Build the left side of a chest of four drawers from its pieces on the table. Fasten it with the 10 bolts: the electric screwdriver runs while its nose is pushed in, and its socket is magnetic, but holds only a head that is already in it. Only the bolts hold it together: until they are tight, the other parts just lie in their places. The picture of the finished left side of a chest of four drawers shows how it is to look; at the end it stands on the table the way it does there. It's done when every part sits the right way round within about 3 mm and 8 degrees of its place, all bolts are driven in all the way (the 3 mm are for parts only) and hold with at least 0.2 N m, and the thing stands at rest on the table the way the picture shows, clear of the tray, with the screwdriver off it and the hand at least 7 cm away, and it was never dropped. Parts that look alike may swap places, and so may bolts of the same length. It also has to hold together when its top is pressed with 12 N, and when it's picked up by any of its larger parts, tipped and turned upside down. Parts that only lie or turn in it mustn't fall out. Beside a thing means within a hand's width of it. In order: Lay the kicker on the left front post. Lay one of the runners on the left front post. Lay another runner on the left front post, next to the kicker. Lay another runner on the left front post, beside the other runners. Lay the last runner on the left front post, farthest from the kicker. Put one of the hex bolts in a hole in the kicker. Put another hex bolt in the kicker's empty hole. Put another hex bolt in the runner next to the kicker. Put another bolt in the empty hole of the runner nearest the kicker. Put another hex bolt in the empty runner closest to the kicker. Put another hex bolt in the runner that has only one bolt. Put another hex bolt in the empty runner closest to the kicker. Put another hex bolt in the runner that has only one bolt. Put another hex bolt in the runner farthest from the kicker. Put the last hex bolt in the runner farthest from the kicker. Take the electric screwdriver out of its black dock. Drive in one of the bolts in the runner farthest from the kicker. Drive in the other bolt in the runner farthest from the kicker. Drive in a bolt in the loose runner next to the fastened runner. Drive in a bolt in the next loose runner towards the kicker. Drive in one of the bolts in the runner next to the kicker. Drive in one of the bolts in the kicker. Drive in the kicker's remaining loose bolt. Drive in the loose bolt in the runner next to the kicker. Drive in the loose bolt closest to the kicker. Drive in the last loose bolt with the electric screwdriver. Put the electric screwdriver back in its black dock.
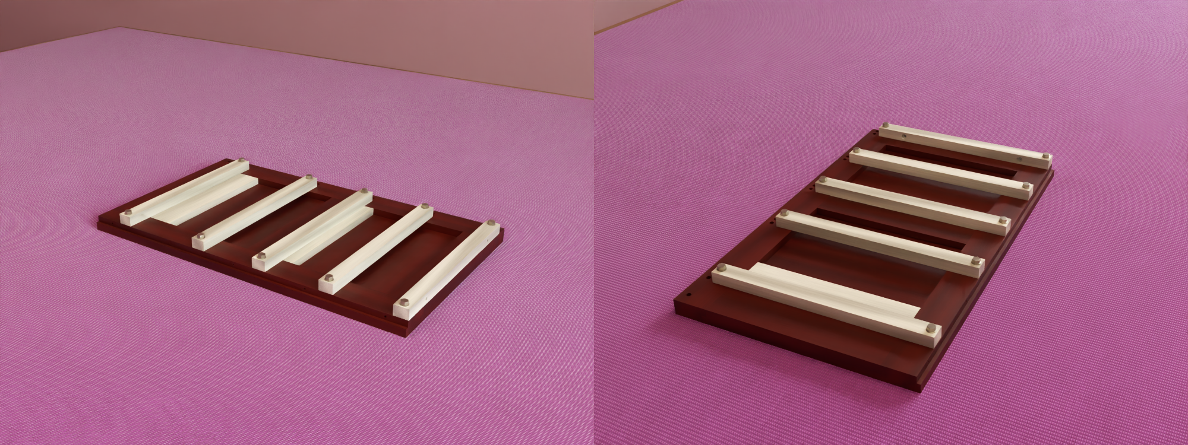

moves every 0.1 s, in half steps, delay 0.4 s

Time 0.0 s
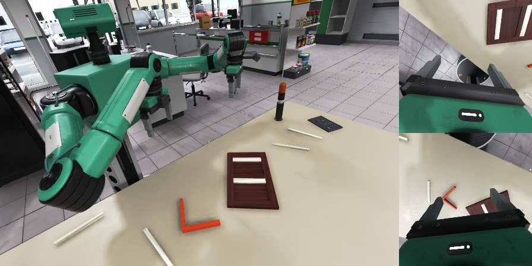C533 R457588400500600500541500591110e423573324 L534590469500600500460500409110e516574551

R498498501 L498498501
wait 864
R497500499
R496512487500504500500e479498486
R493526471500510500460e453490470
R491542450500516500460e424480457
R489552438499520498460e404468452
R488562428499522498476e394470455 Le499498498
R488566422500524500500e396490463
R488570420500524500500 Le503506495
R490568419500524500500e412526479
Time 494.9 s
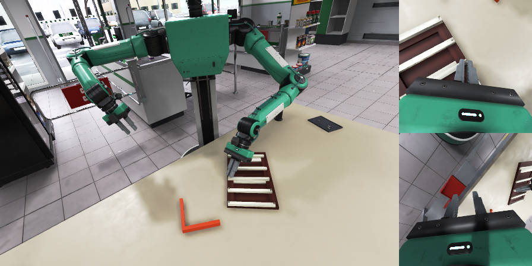C533 R409615444541591500591459501033e337543520 L517653397457580459431501572006e608594482

hold
hold
hold
hold
hold
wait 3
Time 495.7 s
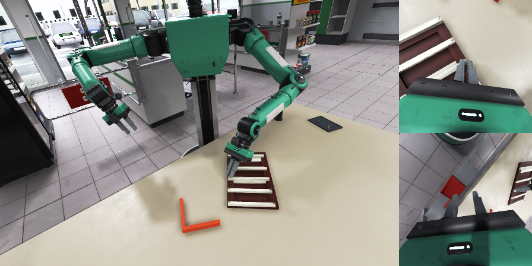C533 R409615444541591500591459501033e337543520 L517653397457580459431501572006e608594482

hold
hold
hold
hold
hold
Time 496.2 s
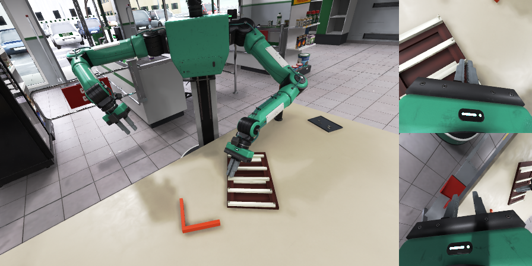C533 R409615444541591500591459501033e337543520 L517653397457580459431501572006e608594482

hold
hold
hold
hold
hold
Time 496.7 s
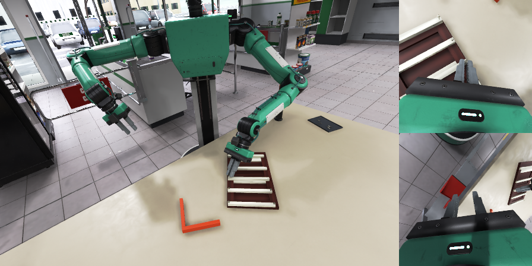C533 R409615444541591500591459501033e337543520 L517653397457580459431501572006e608594482

hold
hold
hold
hold
hold
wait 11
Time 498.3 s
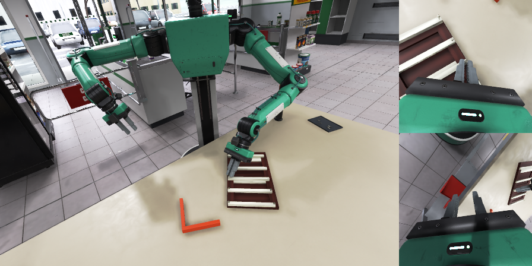C533 R409615444541591500591459501033e337543520 L517653397458580459431501572006e608594482

hold
hold
hold
hold
hold
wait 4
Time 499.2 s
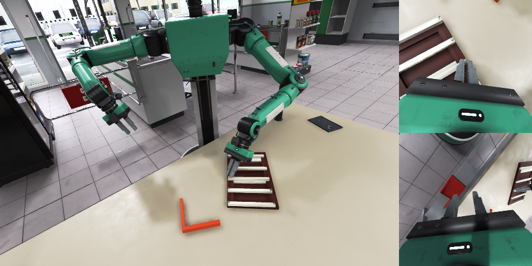C533 R409615444541591500591459501033e337543520 L517653397458580459431501572006e608594482

hold
L503498501500500500507
hold
L501496504
L501480504501498502500
L503458503504494505500
L516446512512488511500
L536450529517482516500
L557466541520478517500
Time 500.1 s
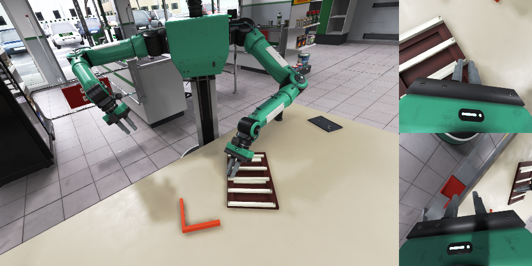C533 R409615443541591500591459501033e337543520 L517653397458581459431501572013e608594482

L572482549522476518500
L577490552524476518500
L577494552524476516500
L577496552524476516500
L577498554524476518500e558474558
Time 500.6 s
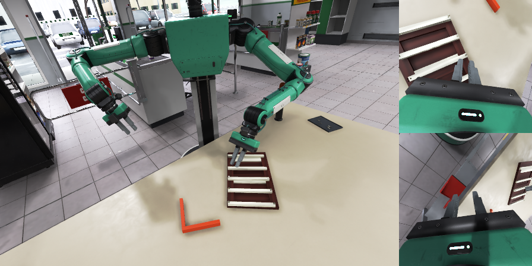C533 R409615443541591500591459501033e337543520 L524642402455581462423486562013e616591487

L577498554524476516500
L577498554524476516500
L577496554524476516500
L577496552525476513500
L577498552525476513500
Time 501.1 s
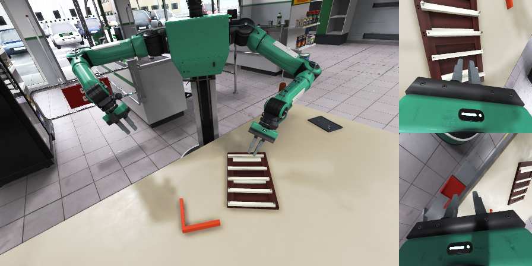C533 R409615444541591500591459501033e337543520 L547640417450581470415460534013e636584506

L575500552525476513500
L577500552527476513500
L579500553527478513500
L577500554527478513500
L577500554526476511500
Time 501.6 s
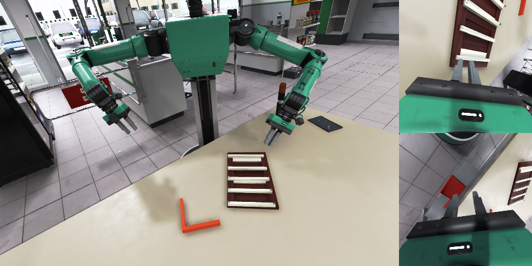C533 R409615444541591500591459501033e337543520 L566640429446580475416446506013e646576519

L579498553526476511500
L577498554526478511500
L577500554528478510500
L577500554528476510500
L575500554528476508500
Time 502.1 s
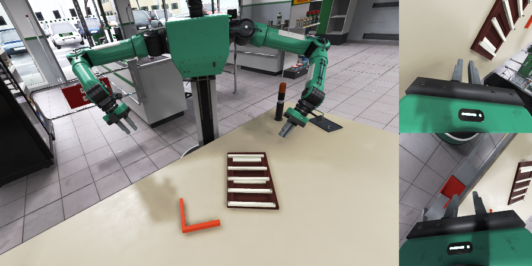C533 R409615444541591500591459501033e337543520 L589640444441579483426439471013e655561535

L575502554530478508500
L575502552530478508500
L577502552530478508500
L579502553529478506500
L577502554529478506500
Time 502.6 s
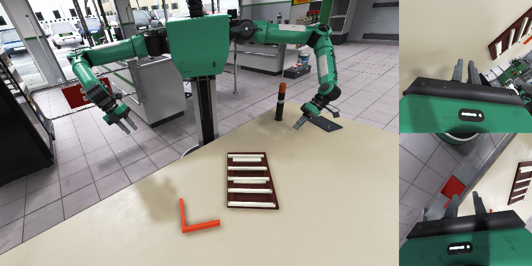C533 R409615444541591500591459501033e337543519 L610640458437577490441445441013e658548543

L575502554529478506500
L575504552529478506500
L575504554530478503500
L575506554530478503500
L575510552530480503500
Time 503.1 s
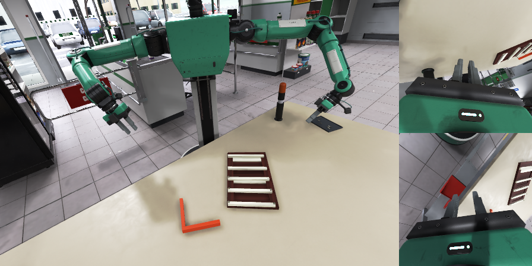C533 R409615444541591500591459501033e337543519 L631641472434575497460461417013e658541546

L570516552530480503500
L551530537528482502500
L529546520523484501500
L509548508517490501500
L501536502508496500500
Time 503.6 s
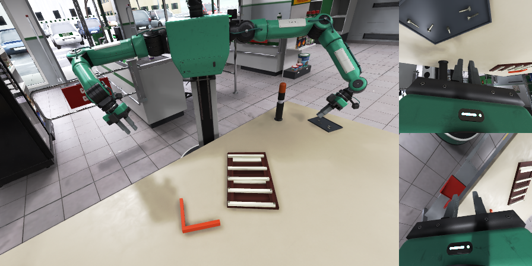C533 R409615444541591500591459501033e337543519 L650643484431572503478483404013e658542546

L498520501
hold
hold
L499498503
hold
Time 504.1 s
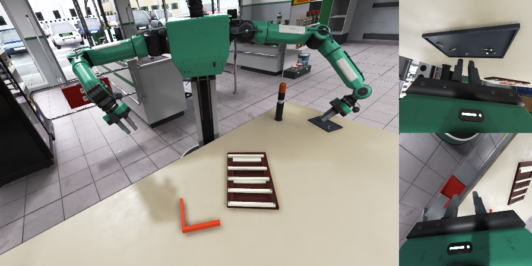C533 R410615443541591500591459501033e337543519 L658653490429570508490501401013e657554544

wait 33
L499500503
L497504503500502500500
L494508502
L496508501
L499506503
L499506503e500502492
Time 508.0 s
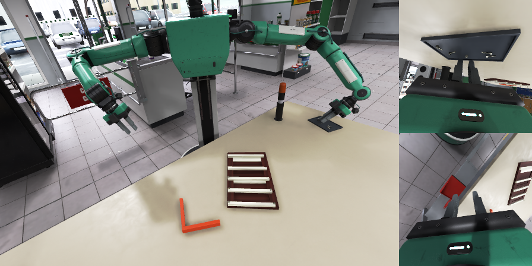C533 R410615444541591500591459501033e337543519 L657655490430570508490501401013e657555543

L499506503
hold
L499502503
hold
hold
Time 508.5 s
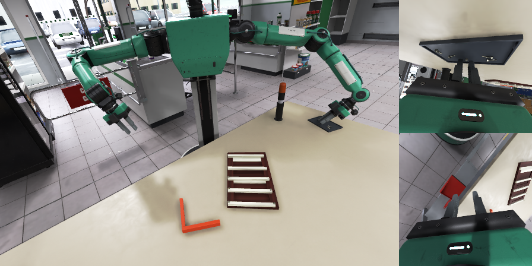C533 R410615444541591500591459501033e337543519 L657657490429570509489501401013e657556542

L499498503
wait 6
L498498501500500500496
hold
L499498503500500500497
hold
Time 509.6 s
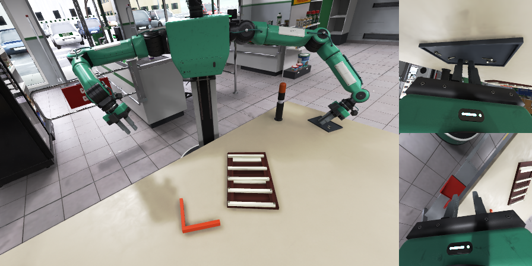C533 R410615444541591500591459501033e337543519 L657658490430570509489501401013e656556542

L501498502500500500497
hold
L498498501
hold
hold
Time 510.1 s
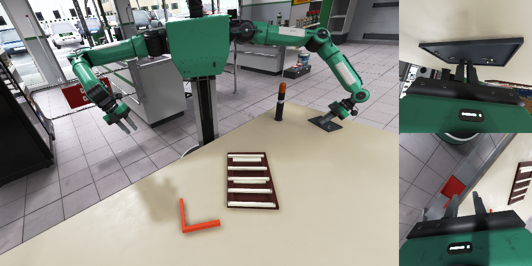C533 R410615444541591500591459501033e337543519 L657658490429570509489502401006e656556542

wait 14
L499492503497500499500
L499472503495502497500
L495452497491504497500
L477444480481508493500
L457448461472512490500
